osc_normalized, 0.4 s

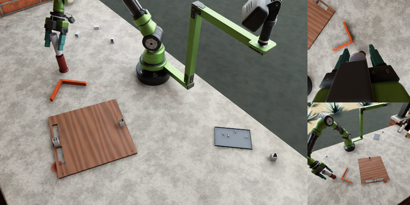R 354 -299 159, 50 29 -82, 50 -87 0, 62. Camera 659 857 970, -41 -54 -74, -79 61 0

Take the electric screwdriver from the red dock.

[0.003, 0.003, -0.001, 0.000, 0.000, 0.000, 0.53]
